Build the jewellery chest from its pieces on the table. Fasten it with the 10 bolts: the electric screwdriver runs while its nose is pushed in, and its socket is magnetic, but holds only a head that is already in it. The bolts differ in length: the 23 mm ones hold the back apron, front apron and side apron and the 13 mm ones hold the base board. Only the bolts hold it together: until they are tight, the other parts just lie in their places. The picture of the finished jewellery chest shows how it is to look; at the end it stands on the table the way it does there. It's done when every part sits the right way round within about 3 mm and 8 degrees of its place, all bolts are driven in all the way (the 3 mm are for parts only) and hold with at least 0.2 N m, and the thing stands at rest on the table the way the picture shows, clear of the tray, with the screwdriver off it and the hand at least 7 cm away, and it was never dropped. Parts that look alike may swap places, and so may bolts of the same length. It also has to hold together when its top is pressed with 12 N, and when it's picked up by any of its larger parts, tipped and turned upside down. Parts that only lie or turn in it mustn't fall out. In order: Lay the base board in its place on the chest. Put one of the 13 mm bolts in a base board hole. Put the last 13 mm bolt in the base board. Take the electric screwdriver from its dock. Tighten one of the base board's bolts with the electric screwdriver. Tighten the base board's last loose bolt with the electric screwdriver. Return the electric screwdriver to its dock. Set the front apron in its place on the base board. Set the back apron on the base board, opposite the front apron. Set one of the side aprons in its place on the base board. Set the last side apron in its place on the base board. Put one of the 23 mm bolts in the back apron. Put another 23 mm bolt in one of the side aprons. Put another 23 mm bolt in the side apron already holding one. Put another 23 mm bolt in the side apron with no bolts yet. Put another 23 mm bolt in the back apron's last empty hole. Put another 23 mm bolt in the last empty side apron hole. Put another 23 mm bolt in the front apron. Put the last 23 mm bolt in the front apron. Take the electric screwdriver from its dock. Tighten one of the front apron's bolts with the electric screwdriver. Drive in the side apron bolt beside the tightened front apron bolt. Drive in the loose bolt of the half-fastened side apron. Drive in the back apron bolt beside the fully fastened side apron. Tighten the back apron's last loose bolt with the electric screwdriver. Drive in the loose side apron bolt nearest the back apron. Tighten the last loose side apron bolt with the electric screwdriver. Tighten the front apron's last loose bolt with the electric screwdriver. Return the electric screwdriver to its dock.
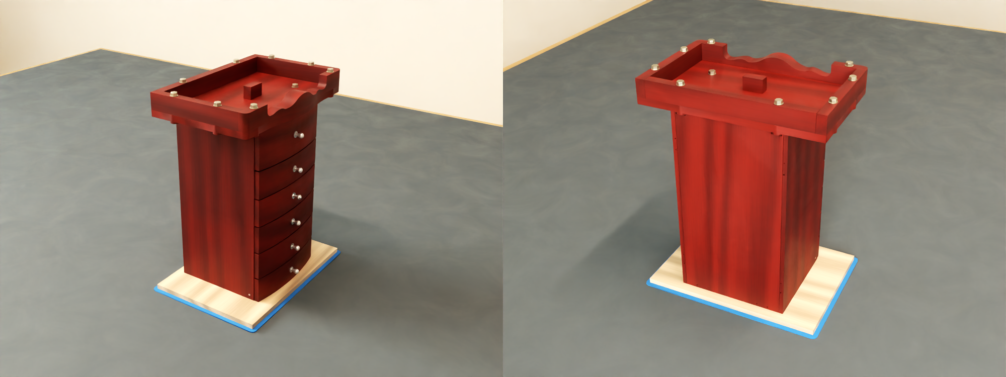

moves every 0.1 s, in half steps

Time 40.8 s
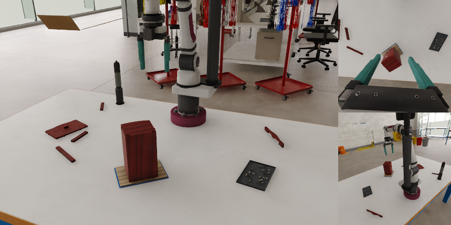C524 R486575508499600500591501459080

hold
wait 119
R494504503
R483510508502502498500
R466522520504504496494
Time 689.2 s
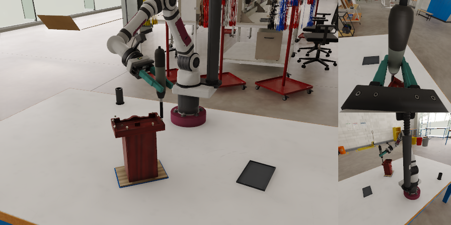C524 R495580476567541438432501427032

hold
hold
hold
hold
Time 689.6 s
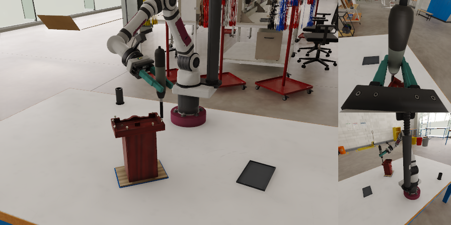C524 R495580476567541438432501427032

hold
hold
hold
hold
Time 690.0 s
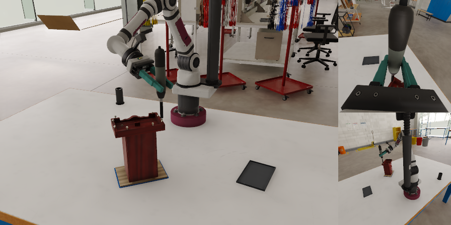C524 R495580476567541438432501427032

hold
hold
hold
hold
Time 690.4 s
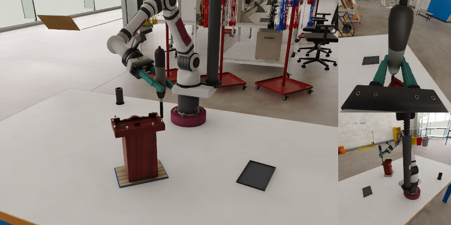C524 R495580476567541438432501427032

hold
hold
hold
R500502500
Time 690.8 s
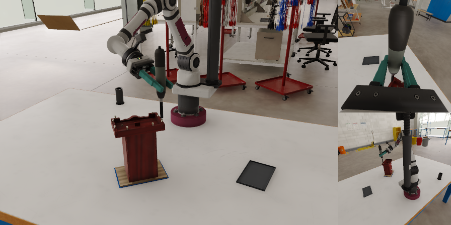C524 R495580476567541438432501427032

R500506500
R500510502
R500510502
R500512502
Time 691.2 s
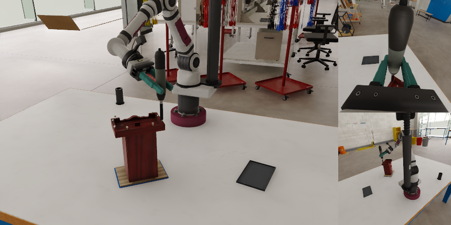C524 R495582476567540437431501427032

R500512500
R500512500
hold
hold
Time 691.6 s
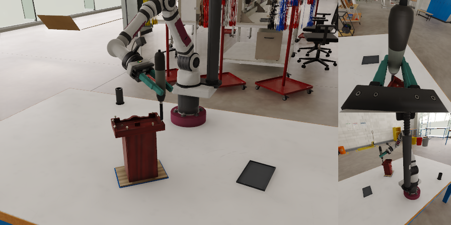C524 R495583476567540438431501427032

R500508500
hold
R500510500
hold
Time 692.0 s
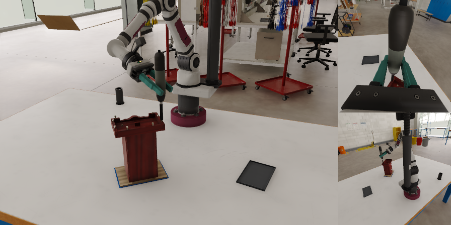C524 R495583476567540438431501427032

hold
R502510500
hold
hold
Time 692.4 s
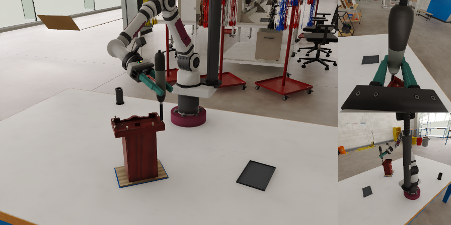C524 R495583476567540438431501427032

R500510500
hold
hold
R502510500
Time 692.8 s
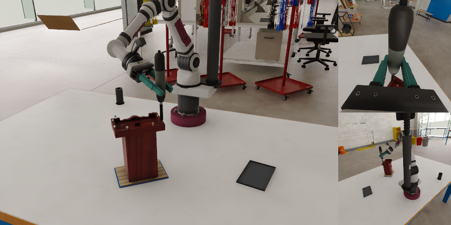C524 R495583476567540438431501427032

hold
hold
R500510500
hold
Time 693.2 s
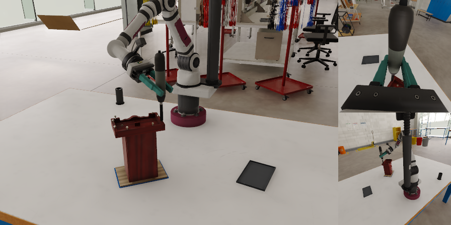C524 R495584476567540438431501427032

hold
R502510500
hold
hold
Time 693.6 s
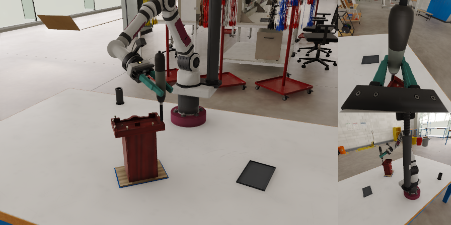C524 R495584476567540438431501427032

R500510500
hold
hold
R502510500
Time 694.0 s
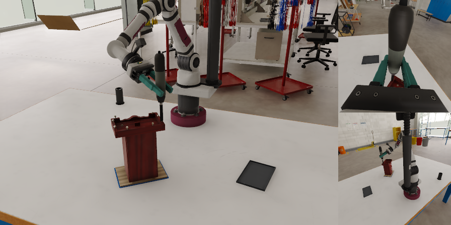C524 R495584476567540438431501427032

hold
hold
R500510500
hold
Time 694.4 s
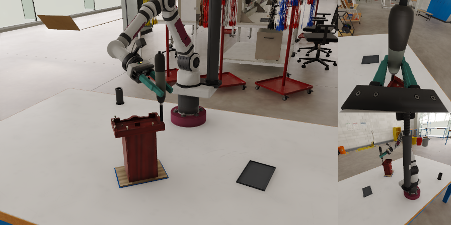C524 R495584476567540438431501427032

hold
R502510500
hold
hold
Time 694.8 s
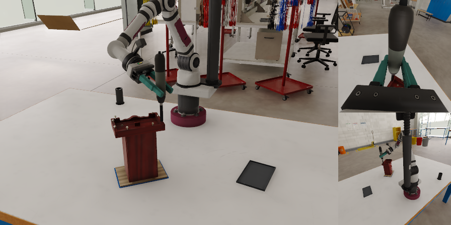C524 R495584476567540438431501427032

R500510500
hold
hold
hold
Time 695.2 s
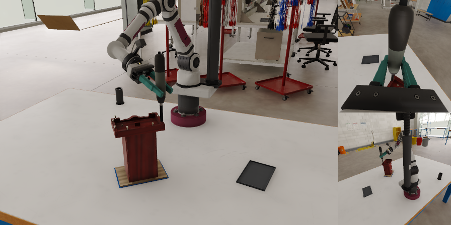C524 R495584476567540438431501427032

R502510500
hold
hold
R500510500
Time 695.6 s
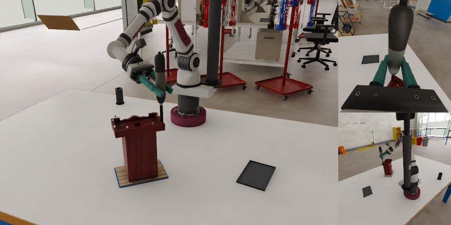C524 R495584476567540438432501427031

hold
hold
hold
hold
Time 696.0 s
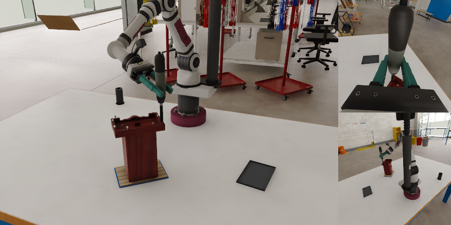C524 R495584476567540438431501427031

hold
hold
hold
hold
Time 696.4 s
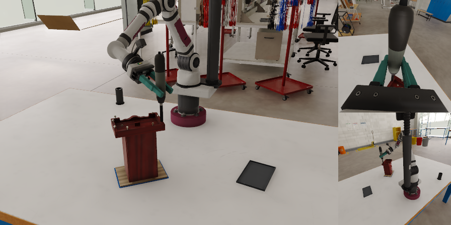C524 R495584476567540438431501427031

hold
hold
hold
hold
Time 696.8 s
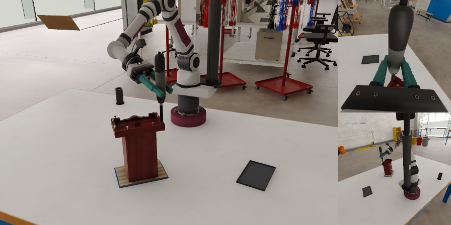C524 R495584476567540438431501427031

hold
hold
hold
hold
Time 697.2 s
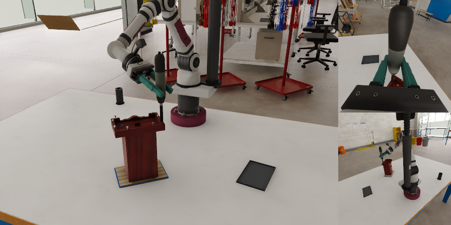C524 R495584476567540438431501427031

hold
hold
hold
hold
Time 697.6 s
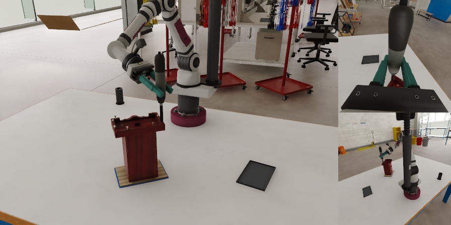C524 R495584476567540438431501427031

hold
hold
hold
hold
hold
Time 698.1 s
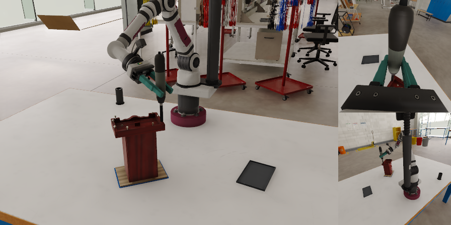C524 R495584476567540438431501427031

R500508500
R500502500
R502496500
R500488500
R498482500
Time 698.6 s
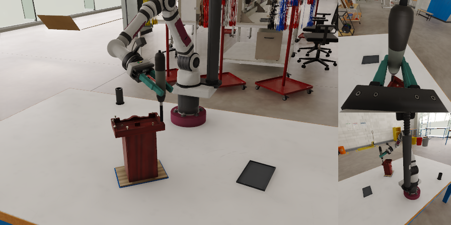C524 R495583476567541438432501427031

R491476491
R480474480
R473482471
R469492468
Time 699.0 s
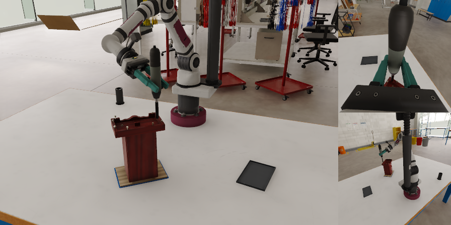C524 R491579472567541438432501427031

R475502473
R486506484498502500500
R495504493
hold
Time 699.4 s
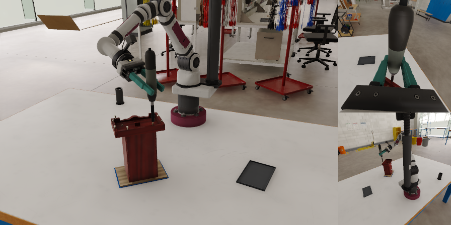C524 R488580469567540438431501427031

R498500500
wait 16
R500502500
R500506500
R500510502
